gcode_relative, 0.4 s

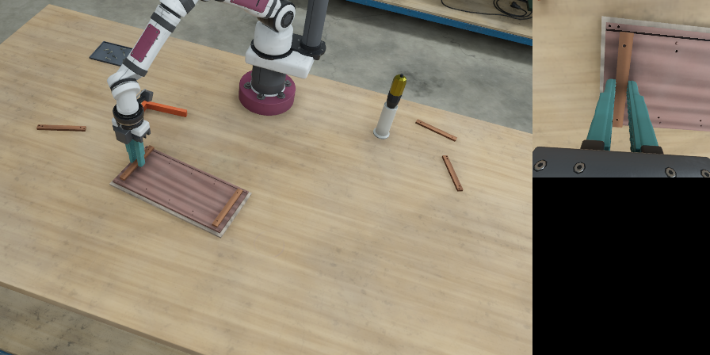R 413 -217 798, -2 1 -100, 15 99 1, 14. Camera 1196 291 1781, -65 -14 -75, -31 95 9

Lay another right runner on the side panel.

G91 G1 X1.0 Y-1.2 Z-2.8 A0.1 B-0.1 C-0.2 S8.7
